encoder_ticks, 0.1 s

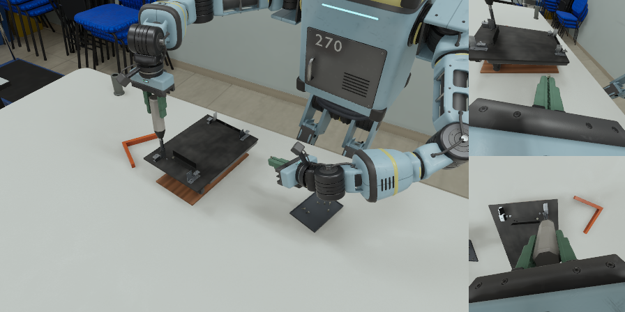R joints 101 33 -85 59 -94 92 15, 611 -301 265, 0 0 -100, 18 -98 0, 33. L joints 68 30 -75 76 -48 58 -89, 461 14 153, -23 -90 -38, -97 25 0, 2. Torso joints 492. Base. Camera 1107 371 826, -59 -46 -67, -63 77 3
3199,2422,1082,2717,979,3095,2224,33,2826,2386,1194,2908,1502,2708,1032,2,492,0,0,2048

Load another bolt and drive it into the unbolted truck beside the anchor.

3200,2424,1082,2720,979,3096,2219,1,2826,2386,1194,2908,1502,2708,1032,0,492,0,0,2048
